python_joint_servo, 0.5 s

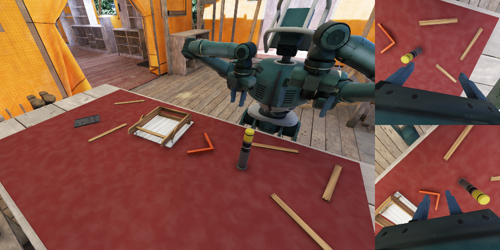R joints 129 38 -95 117 -54 94 -80, 327 -117 251, 0 -1 -100, 38 93 -1, 38. L joints 115 29 -75 92 -65 115 -108, 402 112 322, 0 -1 -100, -1 100 -1, 110. Torso joints 255. Base. Camera 1001 79 598, -67 -47 -57, -56 83 -2
right.servo_j([2.250, 0.661, -1.664, 2.038, -0.950, 1.636, -1.388])
right.gripper.move(0.038)
left.servo_j([2.011, 0.509, -1.301, 1.612, -1.126, 2.010, -1.883])
left.gripper.move(0.110)
torso.move(0.255)
base.move(0.000, 0.000, 0.000)

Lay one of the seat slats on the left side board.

right.servo_j([2.182, 0.391, -1.740, 2.135, -1.048, 1.354, -0.745])
right.gripper.move(0.036)
